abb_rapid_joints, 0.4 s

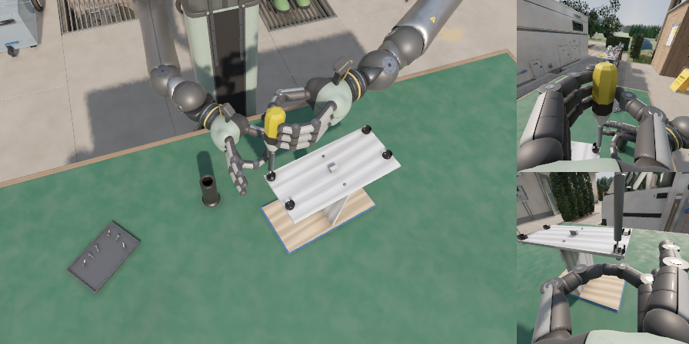R joints -27 -5 3 113 -35 -6 86, 486 -66 952, 85 51 -13, 52 -86 -1, 0, tips 0 -8 128, 23 84 143, 0 4 130, -23 83 142. L joints 53 46 -83 110 4 14 149, 522 -67 1127, 26 -97 0, -97 -26 0, 27, tips 0 24 144, 23 -21 146, 0 -20 146, -23 -20 147. Torso joints 842. Base. Camera 863 -233 1634, -46 18 -87, 33 94 2
T_ROB_R: MoveAbsJ [-26.9,-5.2,3.1,113.4,-35.4,-6.2,85.6], vmax, fine, tool0;
T_ROB_R: g_MoveTo 0.0;
T_ROB_R: Set_thumb [0.0,-8.4,128.4];
T_ROB_R: Set_index [23.0,84.4,142.5];
T_ROB_R: Set_middle [0.0,4.3,130.3];
T_ROB_R: Set_ring [-23.0,83.5,142.4];
T_ROB_L: MoveAbsJ [53.3,45.8,-83.3,109.6,3.5,13.6,148.6], vmax, fine, tool0;
T_ROB_L: g_MoveTo 26.7;
T_ROB_L: Set_thumb [0.0,24.0,144.5];
T_ROB_L: Set_index [23.0,-20.5,146.2];
T_ROB_L: Set_middle [0.0,-20.4,146.4];
T_ROB_L: Set_ring [-23.0,-20.2,146.8];
Set_torso [841.9];
Set_base [0.0,0.0,0.0];

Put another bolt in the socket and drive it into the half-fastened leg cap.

T_ROB_R: MoveAbsJ [-26.6,-5.8,2.6,112.3,-34.6,-6.1,84.5], vmax, fine, tool0;
T_ROB_R: Set_thumb [0.0,-4.4,126.2];
T_ROB_R: Set_index [23.0,79.8,144.4];
T_ROB_R: Set_middle [0.0,-3.4,125.0];
T_ROB_R: Set_ring [-23.0,77.7,145.3];
T_ROB_L: MoveAbsJ [52.9,45.7,-83.4,109.0,3.8,14.2,148.2], vmax, fine, tool0;
T_ROB_L: g_MoveTo 12.1;
T_ROB_L: Set_thumb [0.0,0.0,135.4];
T_ROB_L: Set_index [23.0,-7.5,142.2];
T_ROB_L: Set_middle [0.0,-6.4,141.4];
T_ROB_L: Set_ring [-23.0,-4.8,141.7];
